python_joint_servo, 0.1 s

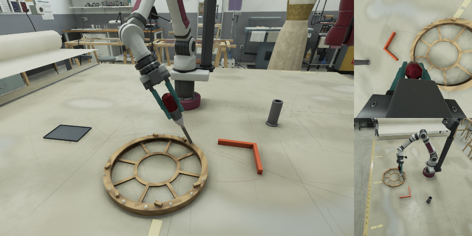R joints 14 27 108 23 62 -83, 396 32 159, 11 51 -86, 46 -79 -41, 32. Camera 882 136 418, -85 -17 -49, -19 98 -1
arm.servo_j([0.242, 0.467, 1.893, 0.409, 1.089, -1.457])
arm.gripper.move(0.032)

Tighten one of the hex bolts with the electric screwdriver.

arm.servo_j([0.238, 0.429, 1.904, 0.387, 1.091, -1.430])
arm.gripper.move(0.000)
